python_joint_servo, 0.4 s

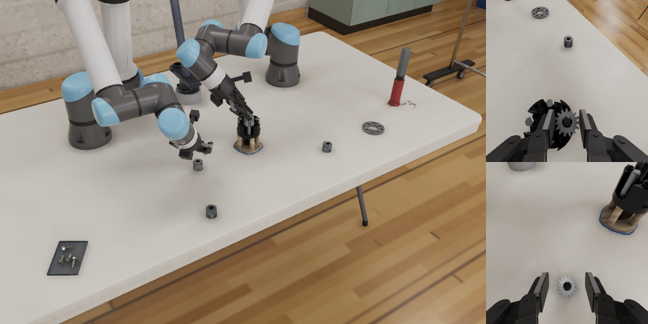R joints -1 12 120 101 63 37, 419 -184 83, -46 45 -76, 71 71 -1, 47. L joints 51 22 97 102 127 -64, 414 7 155, 32 55 -77, 87 -50 0, 32. Camera 1531 -727 985, -66 43 -61, 54 84 1
right.servo_j([-0.015, 0.212, 2.087, 1.755, 1.108, 0.641])
right.gripper.move(0.047)
left.servo_j([0.882, 0.385, 1.689, 1.786, 2.219, -1.117])
left.gripper.move(0.032)

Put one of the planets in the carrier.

left.servo_j([0.881, 0.395, 1.702, 1.811, 2.218, -1.119])
left.gripper.move(0.020)
